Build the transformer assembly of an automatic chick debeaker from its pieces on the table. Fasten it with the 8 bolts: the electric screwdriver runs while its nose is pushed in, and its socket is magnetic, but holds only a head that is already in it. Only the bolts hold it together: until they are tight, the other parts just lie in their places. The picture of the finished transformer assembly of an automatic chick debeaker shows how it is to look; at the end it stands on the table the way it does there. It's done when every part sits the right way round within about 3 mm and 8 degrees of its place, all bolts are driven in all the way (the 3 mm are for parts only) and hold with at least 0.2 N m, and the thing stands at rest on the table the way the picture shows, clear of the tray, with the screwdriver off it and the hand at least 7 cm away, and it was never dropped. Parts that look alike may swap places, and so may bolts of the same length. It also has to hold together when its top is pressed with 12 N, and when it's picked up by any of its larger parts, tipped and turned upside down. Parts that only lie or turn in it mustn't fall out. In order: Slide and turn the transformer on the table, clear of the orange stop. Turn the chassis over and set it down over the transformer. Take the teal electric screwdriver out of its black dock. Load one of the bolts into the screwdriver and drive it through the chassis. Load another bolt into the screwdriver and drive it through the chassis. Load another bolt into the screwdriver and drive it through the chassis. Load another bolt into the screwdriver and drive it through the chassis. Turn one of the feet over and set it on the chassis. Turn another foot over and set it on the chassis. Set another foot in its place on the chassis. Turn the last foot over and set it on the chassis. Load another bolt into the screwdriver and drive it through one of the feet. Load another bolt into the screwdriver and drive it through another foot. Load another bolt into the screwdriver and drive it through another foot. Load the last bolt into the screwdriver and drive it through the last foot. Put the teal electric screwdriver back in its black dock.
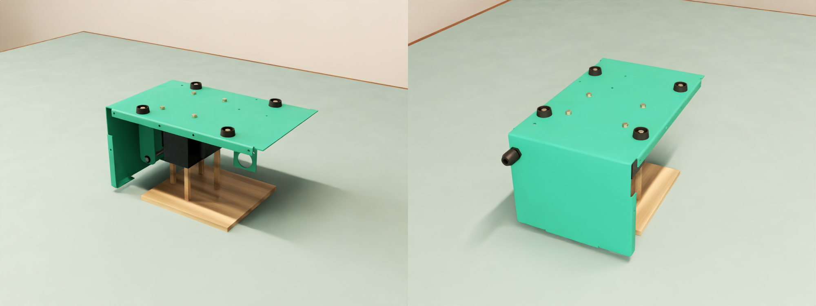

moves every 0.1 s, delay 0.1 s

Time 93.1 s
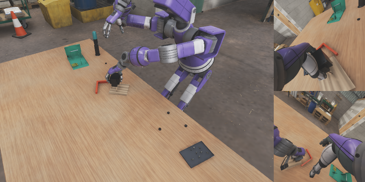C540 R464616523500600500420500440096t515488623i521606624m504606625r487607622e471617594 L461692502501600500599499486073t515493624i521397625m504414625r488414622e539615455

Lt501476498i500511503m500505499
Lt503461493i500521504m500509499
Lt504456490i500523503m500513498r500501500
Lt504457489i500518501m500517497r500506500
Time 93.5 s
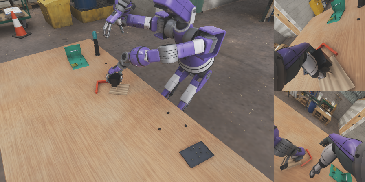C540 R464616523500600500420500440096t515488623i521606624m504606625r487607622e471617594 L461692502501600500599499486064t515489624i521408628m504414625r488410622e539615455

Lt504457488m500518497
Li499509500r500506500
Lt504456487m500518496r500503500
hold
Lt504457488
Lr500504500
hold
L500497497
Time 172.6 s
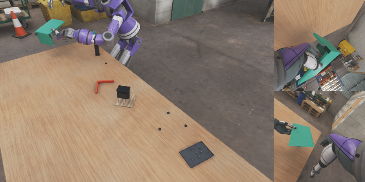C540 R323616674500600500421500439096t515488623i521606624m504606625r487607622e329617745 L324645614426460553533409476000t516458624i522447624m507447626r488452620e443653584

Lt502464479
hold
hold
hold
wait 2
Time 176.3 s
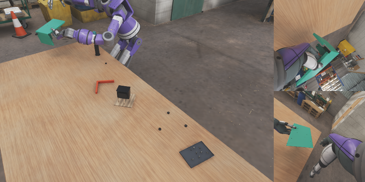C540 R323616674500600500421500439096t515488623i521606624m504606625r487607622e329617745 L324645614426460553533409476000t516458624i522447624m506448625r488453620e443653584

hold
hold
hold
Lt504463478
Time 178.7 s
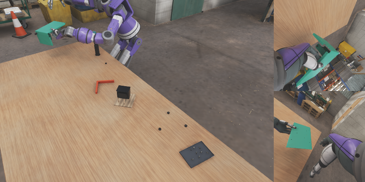C540 R323616674500600500421500439096t515488623i521606624m504606625r487607622e329617745 L324645614427465558535407488000t516458624i522447624m506448625r488453620e443650583

hold
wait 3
L500499500
hold
hold
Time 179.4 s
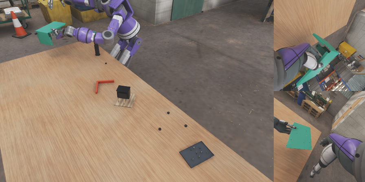C540 R323616674500600500421500439096t515488623i521606624m504606625r487607622e329617745 L324645614427466559535407490000t517458624i522447624m506448625r488453620e443650583

Lt504463478m499516490
hold
Lm499516491
Lm500515491r500501500
hold
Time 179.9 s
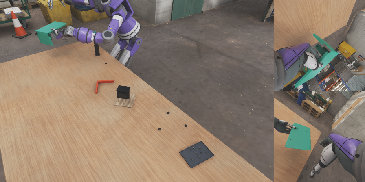C540 R323616674500600500421500439096t515488623i521606624m504606625r487607622e329617745 L324645614427466559535407490000t516458624i522447624m505448625r488454620e443650583

hold
Lm501514492
Lm501514492
Lm502513493r500502499
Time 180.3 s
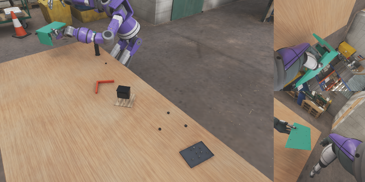C540 R323616674500600500421500439096t515488623i521606624m504606625r487607622e329617745 L324645614427466559535407490000t516458624i522447624m504449625r488453620e443650583

Lm503511494
hold
Lt503463478i497522488
hold
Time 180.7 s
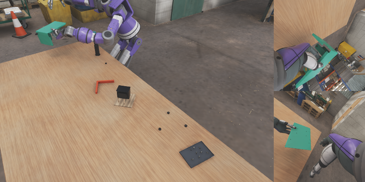C540 R323616674500600500421500439096t515488623i521606624m504606625r487607622e329617745 L324645614427466559535407490000t516458624i522447624m502450624r488454620e443650583

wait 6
Lt502463478
hold
Lr501501500
Li497523488
Lm503512494
hold
Lm502513493
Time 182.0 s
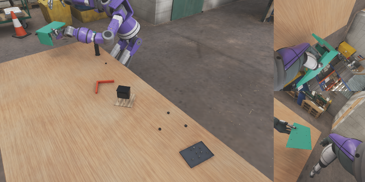C540 R323616674500600500421500439096t515488623i521606624m504606625r487607622e329617745 L324645614427466559535407490000t516458624i522447624m506448626r488453620e443650583

Li498522488
Lm497515491
Lm502513492
hold
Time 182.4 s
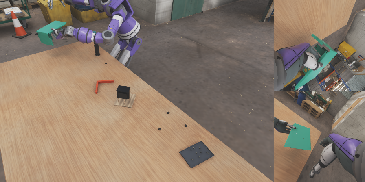C540 R323616674500600500421500439096t515488623i521606624m504606625r487607622e329617745 L325645614427466559535407490000t516458624i520447624m504449625r489454620e443650583

hold
hold
hold
hold
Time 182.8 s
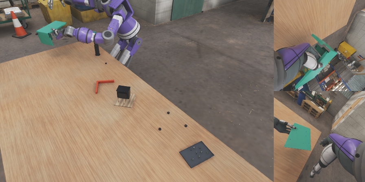C540 R323616674500600500421500439096t515488623i521606624m504606625r487607622e329617745 L324645614427466559535407490000t515458624i520447624m502449625r489454620e443650583

hold
hold
Lr500501500
hold
hold
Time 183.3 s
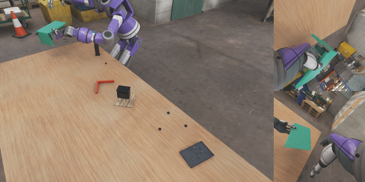C540 R323616674500600500421500439096t515488623i521606624m504606625r487607622e329617745 L324645614427466559535407490000t515458624i520447624m502449625r489454620e443650583

hold
Lm503512493
hold
Lt503463478
hold
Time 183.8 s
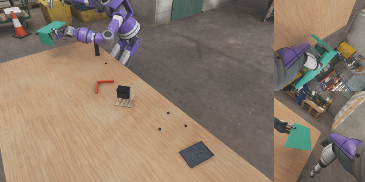C540 R323616674500600500421500439096t515488623i521606624m504606625r487607622e329617745 L324645614427466559535407490000t515458624i520447624m501449624r488454621e443650583

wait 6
Lt502463478
Lm504512493
hold
hold
hold
Lm504513493
Li500524487r500501499
hold
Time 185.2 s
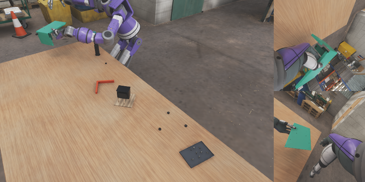C540 R323616674500600500421500439096t515488623i521606624m504606625r487607622e329617745 L324645614427466559535407490000t515458624i520447624m501449625r488454621e443650583

hold
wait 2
B500502500
B500504500
B499507500
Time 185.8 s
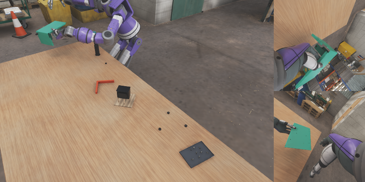C540 R323616674500600500421500439096t515488623i521606624m504606625r487607622e329617744 L325645614427466559535407490000t515458624i520447624m502449625r488453620e443650582

B499510500
B499513500
B498515500
Lt502463478 B498518500
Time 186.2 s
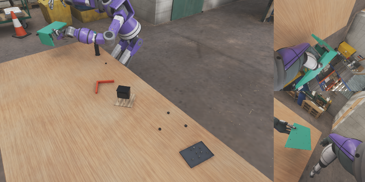C540 R326616671500600500421500439096t515488623i521606624m504606625r487607622e332617741 L327645611427466559535407490000t515458624i520447624m502449625r488453620e446650579

Lr500501500 B498520500
B498522500
B498524501
B498527501
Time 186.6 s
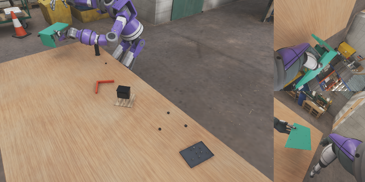C540 R332616665500600500421500439096t515488623i521606624m504606625r487607622e338617735 L333645604427466559535407490000t515458624i520447624m502449625r488453621e452650573

B497528500
B497531500
B497532500
B497533500
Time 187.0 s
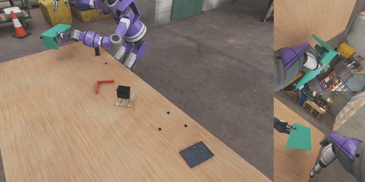C540 R341616655500600500421500439096t515488623i521606624m504606625r487607622e346617726 L342645595427466559535407490000t515458624i520447624m502449625r488453621e460650564

Lt501463478 B497535500
B496537500
B496537501
B496538501
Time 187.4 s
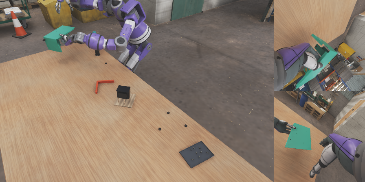C540 R351616644500600500421500439096t515488623i521606624m504606625r487607622e357617715 L352645584427466559535407490000t514458624i520447624m502449625r488453621e471650553

Lm504514492 B496539500
B496540500
B497540500
Lm503513493 B497540500
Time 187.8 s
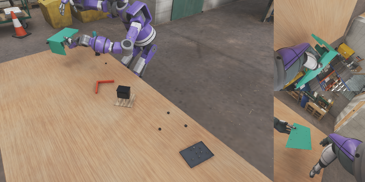C540 R363616631500600500421500439096t515488623i521606624m504606625r487607622e368617702 L364645571426466559535407490000t514458624i520447624m502449625r488453621e483650540

B496539500
B496539501
Lm502513493 B496539501
B496539500
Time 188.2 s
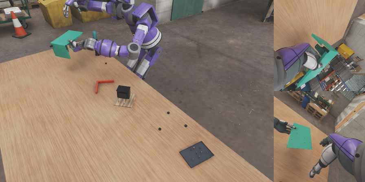C540 R375616618500600500421500439096t515488623i521606624m504606625r487607622e380617689 L376645558426466559535407490000t514458624i520447624m503449625r488453621e495650528

Lm501512494 B496538500
Lm499510495 B497536500
Li499523488 B497534500
Lm502513493 B497533500
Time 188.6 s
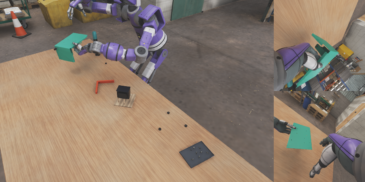C540 R387616606500600500421500439096t515488623i521606624m504606625r487607622e392617677 L388645546426466559535407490000t514458624i520447624m503448626r488453621e506650515

Lm501512493 B497533501
Lt502463479m501512494 B497531501
B497528500
Lm500511495 B497527500
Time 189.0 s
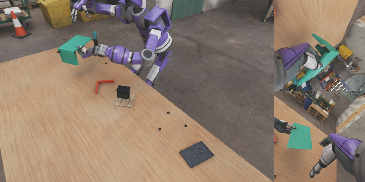C540 R396616595500600500421500438096t515488623i521606624m504606625r487607622e401617666 L398645535426466558535407490000t515458624i521447624m505448626r488452621e516650505

Li498522488m498509495 B498525500
Lr500503498 B498522500
Lm498510495 B498520500
Lm499511495 B498518500
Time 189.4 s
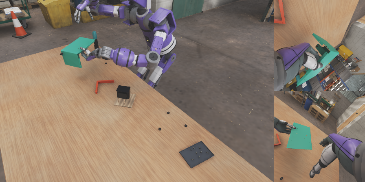C540 R404616587500600500421500438096t515488623i521606624m504606625r487607622e409617658 L405645527426466558535407490000t515458624i521447624m506447626r488453621e524650497

Lm500512494r501502499 B499515500
B499513500
B499510500
Lm499511494 B499507500
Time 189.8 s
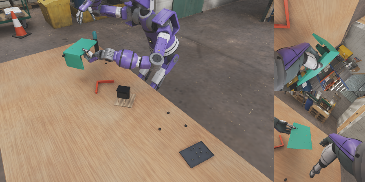C540 R408616582500600500421500438096t515488623i521606624m504606625r487607622e414617653 L410645522426466558535407490000t515458624i521447624m506447626r487452621e528650492

L500498501 B500504500
Lt502463478 B500502501
B500501509
B500500524
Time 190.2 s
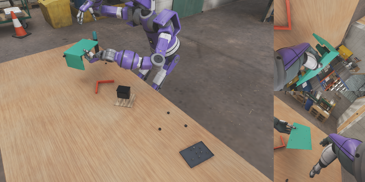C540 R410616581500600500421500438096t515488623i521606624m504606625r487607622e415617651 L411645520426466558535407490000t515458624i521447624m505448626r488452621e530650490

Lm499512494 B500500541
B500500554
Lt503463479 B500500561
Lm503513493 B500500564
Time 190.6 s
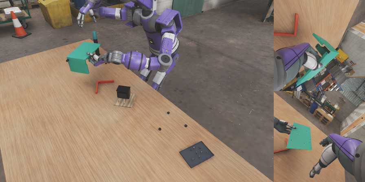C540 R414616567500600500429500430096t515488623i521606624m504606625r487607622e411617637 L422645507420466550536407494000t515458624i521447624m502448626r488452621e543650490

Lm503514492 B500500560
B500500551
B500500537
Lm500511494 B500500519
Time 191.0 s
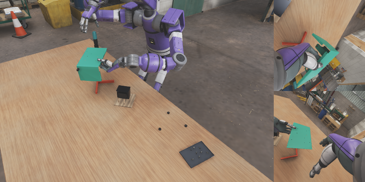C540 R424616545500600500442500418096t515488623i521606624m504606625r487607622e408617614 L443645488412466535536407500000t516458624i521447624m505448626r488453621e565650493

Lm498510494
Lm498510495
Lm499511494
Lm501512493
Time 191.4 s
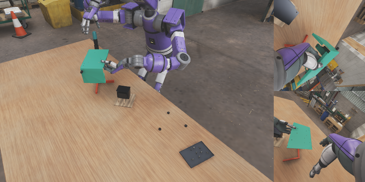C540 R426616542500600500445500416096t515488623i521606624m504606625r487607622e408617610 L447645485411466532536407502000t515458624i521447624m504448625r488453620e569650494

hold
hold
hold
hold
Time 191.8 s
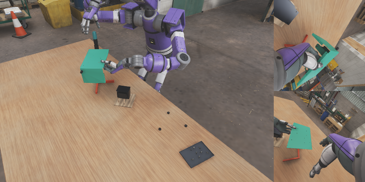C540 R426616542500600500445500416096t515488623i521606624m504606625r487607622e408617610 L447645485411466532536407502000t515458624i521447624m504448625r488453620e568650494

hold
hold
hold
hold
hold
hold
hold
hold
hold
hold
hold
Lt502463479
hold
hold
hold
hold
hold
hold
hold
hold
hold
hold
hold
hold
hold
hold
hold
hold
hold
hold
hold
hold
hold
hold
hold
hold
hold
hold
Lt501463479
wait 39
Lt502463479
hold
hold
hold
hold
hold
hold
hold
hold
hold
hold
hold
hold
hold
hold
hold
hold
hold
hold
L501499500
L508498497
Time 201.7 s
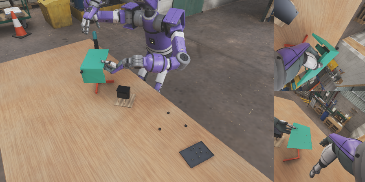C540 R426616542500600500445500416096t515488623i521606624m504606625r487607622e408617610 L447645485411466532536407502000t515458624i521447624m504448625r488453620e569650494

L516497493500501501500
L524497489500502502500
L529498487500502502500m501513493
L533498485499502502500
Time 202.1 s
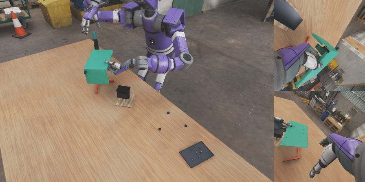C540 R426616542500600500445500416096t515488623i521606624m504606625r487607622e408617610 L455645481412466533537407501000t515458624i521447624m504448625r488453620e573650495

L534498484499502501500
L533499484500502501500
L533499485500502502500m501512494
L533499485500502502500
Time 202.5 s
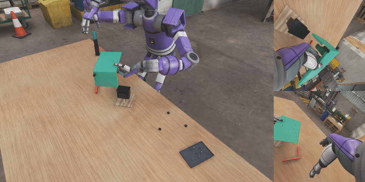C540 R426616542500600500445500416096t515488623i521606624m504606625r487607622e408617610 L469645474413466536537407501000t515458624i521447624m505448626r488453621e583650496

L532499485500503502500m500512494e517495503
L532499485m497509495
L533498484499502502500
L533499484499502502500m498511494
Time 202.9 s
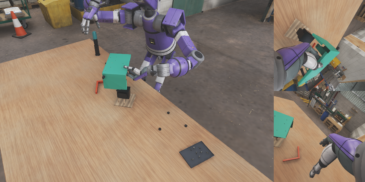C540 R426616542500600500445500416096t515488623i521606624m504606625r487607622e408617610 L484645467415465539538407500000t515458624i521447624m506447626r488453621e591649498

L533499484500502501500m500513494
L533499484500502501500m500513493
L532500485499502502500
L532505485499502502500
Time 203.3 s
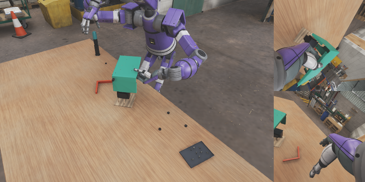C540 R426616542500600500445500416096t515488623i521606624m504606625r487607622e408617610 L499645460416466542538408500000t515458624i521447624m503448626r488453620e595647499

L529512487500502502500m504515492
L525520489500502501500
L521528491500502501500
L516533493m503514492
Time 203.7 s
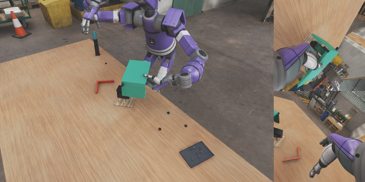C540 R426616542500600500445500416096t515488623i521606624m504606625r487607622e408617610 L511652454418465545539408500000t515458624i521447624m502449625r488453620e597647500

L511533495
L510532495500501501500t502463478
L510532494m502513492
L510527495
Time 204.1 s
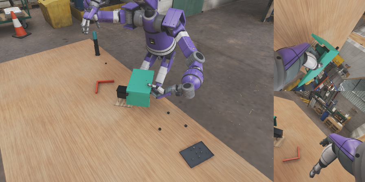C540 R426616542500600500445500416096t515488623i521606624m504606625r487607622e408617610 L517667451418465546539408500000t515458624i521447624m503449626r488453620e593652500

L508520497
L504511499i498523488m503514492r500501500
L501502499m503514492
Lm503514492
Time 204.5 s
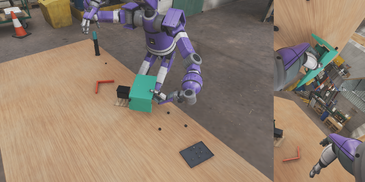C540 R426616542500600500445500416096t515488623i521606624m504606625r487607622e408617610 L520675450418465546539408500000t516458624i521447624m503449625r488453621e588654500

Lt501463479m501512494
L499499501m500511494
hold
Lm497509495
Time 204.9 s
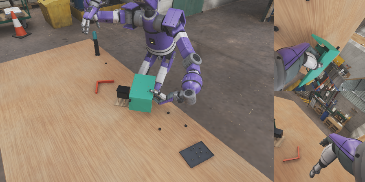C540 R426616542500600500445500416096t515488623i521606624m504606625r487607622e408617610 L520675450418465546539408500000t516458624i521447624m507447626r488453621e588654499

Lm498510495r500502499
Lm499511495
Lm500513493
R501500499 Lt501464479
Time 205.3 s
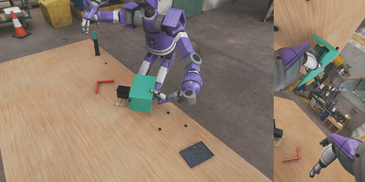C540 R426616542500600500445500416096t515488623i521606624m504606625r487607622e408617610 L520675450418465546539408500000t515457624i521446625m506447626r487453621e588654499

R506502493500498500500
R516506481499495499500e502496488 Lm502514492
R529510467499492499500e504492480 Lm503515491e499497499
R540514458498490499500e507489471 Lm502514492
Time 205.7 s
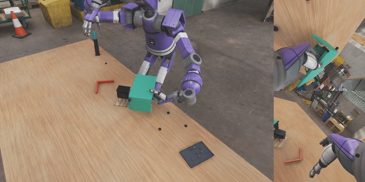C540 R431618536501600500449500414096t515488623i521606624m504606625r487607622e409616607 L520675450418465546539408499000t516458624i521447625m505448626r487453621e589655499

R549518454498488499500e510487468 Lm499511495e498496499
R555525455499487500500e513487465 L500500501501501501500
R557526459499487500500e515483466 Lm500512494e497496499
R552530469500488500500e515486471 Lm500512493
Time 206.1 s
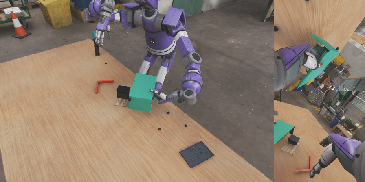C540 R452627516501600499466499406096t515488623i521606624m504606625r487607622e413610593 L520674449419465547539408499000t515457624i521447625m504448626r487453621e587652499

R545526477500490500500e515487475 L500499501e502503501
R534520484500492500500e512488482 Lm501513493
R520515491500495500500 Lm504515491e502503501
R508506496499498500500e503497496 Li498524487
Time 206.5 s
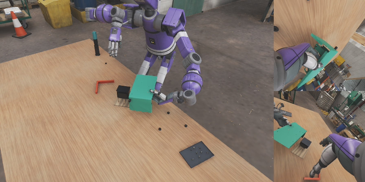C540 R469637506500600500479500402096t515488623i521606624m504606625r487607622e419605582 L520675450419465547539408499000t516457624i521446625m503449625r487454620e587653499

R502503500 Lm501512494e501503501
Lm501512493
Lt499464478m500511494r501503499
Li498522488m497509495r502504498
